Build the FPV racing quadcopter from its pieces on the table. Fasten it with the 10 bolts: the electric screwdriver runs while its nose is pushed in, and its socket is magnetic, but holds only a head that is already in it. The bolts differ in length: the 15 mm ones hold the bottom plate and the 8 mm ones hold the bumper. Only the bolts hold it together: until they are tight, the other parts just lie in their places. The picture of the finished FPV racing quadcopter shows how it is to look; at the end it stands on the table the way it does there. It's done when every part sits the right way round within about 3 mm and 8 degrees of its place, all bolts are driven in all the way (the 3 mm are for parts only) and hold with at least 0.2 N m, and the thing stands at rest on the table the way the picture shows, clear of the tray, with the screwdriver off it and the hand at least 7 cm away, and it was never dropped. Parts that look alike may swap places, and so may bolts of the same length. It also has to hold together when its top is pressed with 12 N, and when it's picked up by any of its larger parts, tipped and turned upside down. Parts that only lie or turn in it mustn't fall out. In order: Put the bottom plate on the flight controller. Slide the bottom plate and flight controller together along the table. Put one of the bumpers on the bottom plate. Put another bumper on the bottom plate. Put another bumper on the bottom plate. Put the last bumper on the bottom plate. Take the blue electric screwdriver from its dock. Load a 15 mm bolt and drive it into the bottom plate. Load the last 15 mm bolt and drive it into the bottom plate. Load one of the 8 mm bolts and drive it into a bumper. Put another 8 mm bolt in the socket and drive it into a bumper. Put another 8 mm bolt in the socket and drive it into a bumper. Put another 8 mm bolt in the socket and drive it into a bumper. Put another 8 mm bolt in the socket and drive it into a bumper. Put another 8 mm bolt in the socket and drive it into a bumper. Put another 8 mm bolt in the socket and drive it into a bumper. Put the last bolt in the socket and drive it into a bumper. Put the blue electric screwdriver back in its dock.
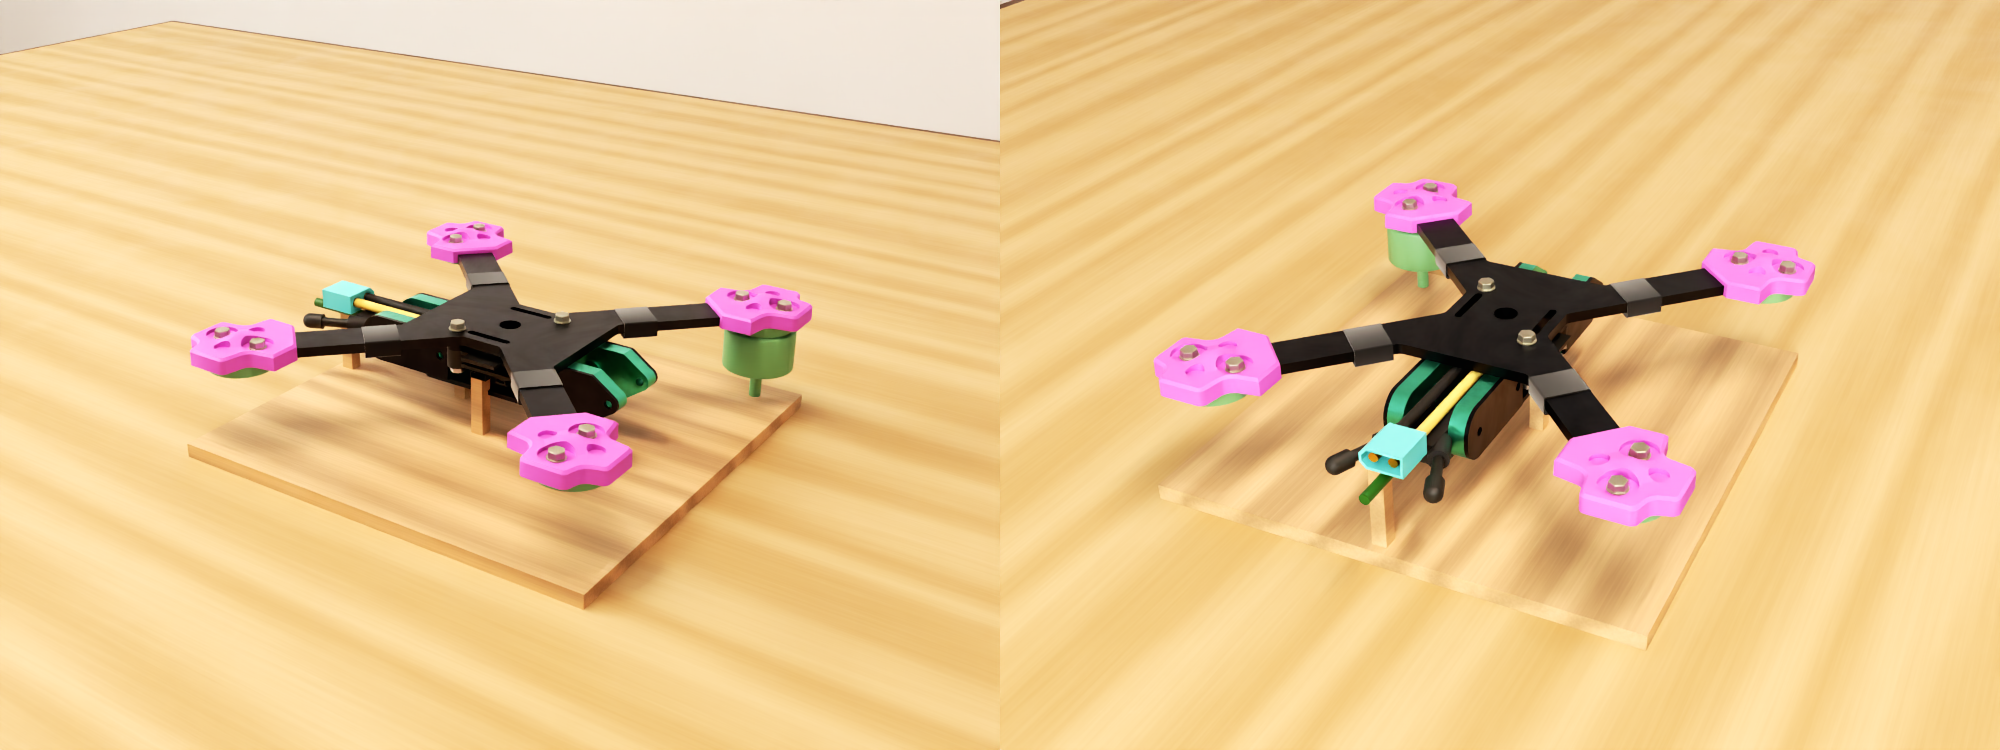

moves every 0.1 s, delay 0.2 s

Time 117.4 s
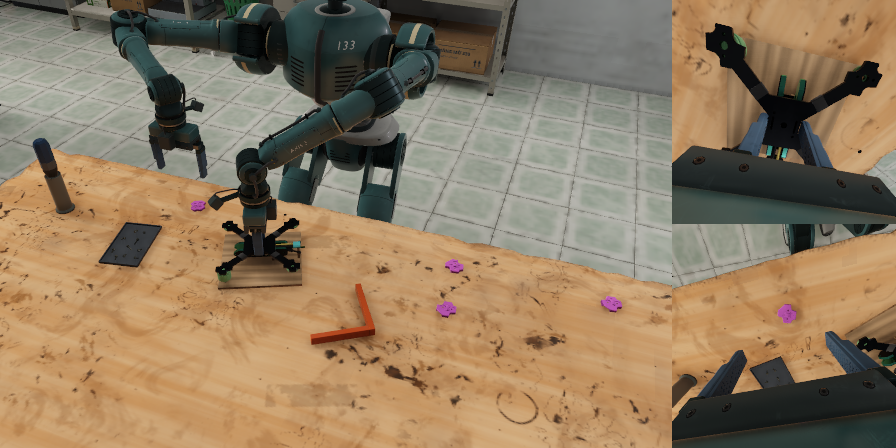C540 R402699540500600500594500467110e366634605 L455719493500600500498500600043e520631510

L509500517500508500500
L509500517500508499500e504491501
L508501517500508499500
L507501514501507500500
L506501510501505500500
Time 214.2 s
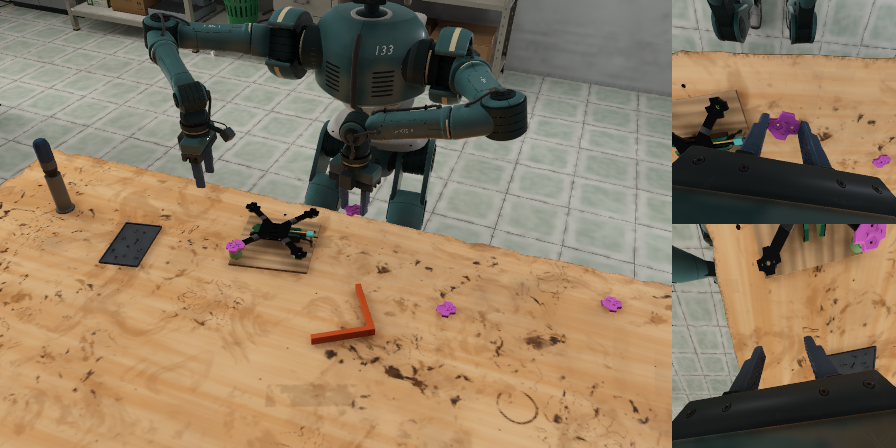C540 R418700535501600500485500401055e387636603 L504708513501600500589499454041e571636495

Re500499500 L460503517500482501500
L471506511500487501500
L488509505
L498508501
L500503499
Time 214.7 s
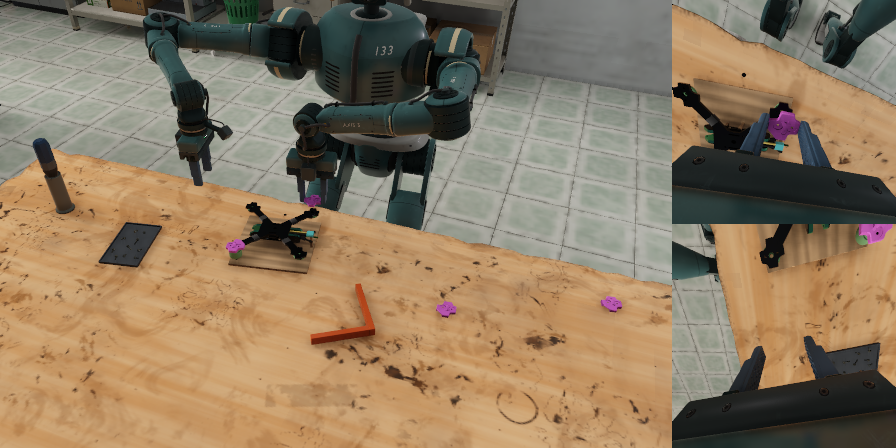C540 R417700535500600500485500401055e387635603 L484709522500600500598500483041e552636497

L500501499500500500500
hold
hold
hold
hold
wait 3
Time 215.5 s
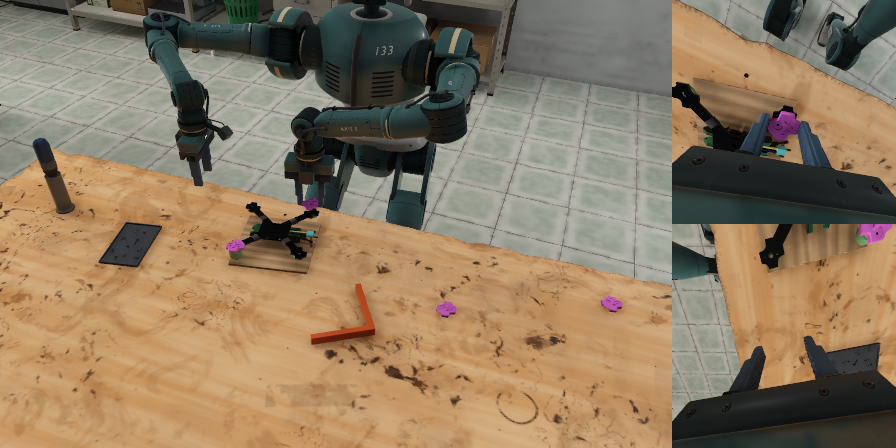C540 R417700535500600501485501401055e387636603 L483711522500600500599500484041e552638497

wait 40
L501501500498500502500
L502502500496500505500
L502504501494499510500
L503506501491499513500
L503507502490500514500
L502506502491501513500
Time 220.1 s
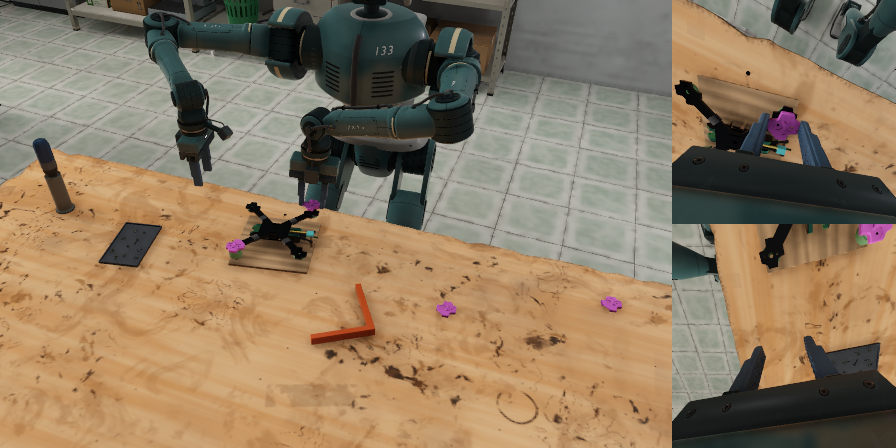C540 R417700535500600501485501401055e387636603 L484713522486599490598512484041e556638496

L501505501494500509500
L501505500497500505500
L500505500
L499504500
L498502500
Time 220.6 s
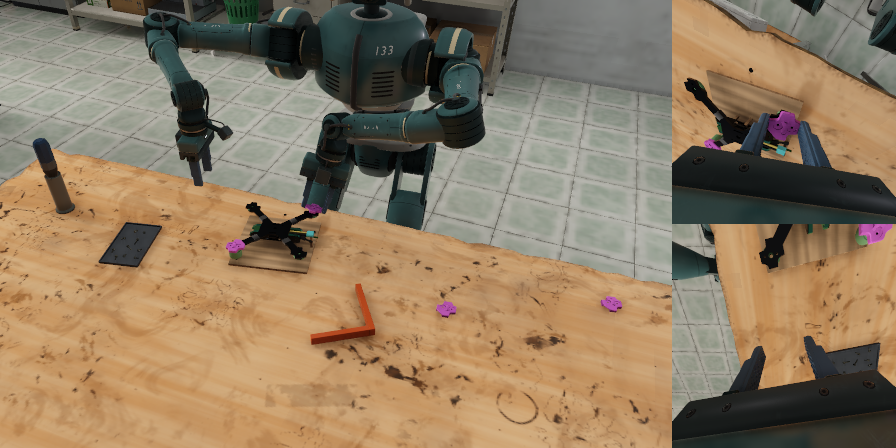C540 R417700535500600501485501401055e387636603 L485716522472594480595525481041e560640495

L498500500
L498500499
L497500497
L498500497500500499500
L498500497501500498500
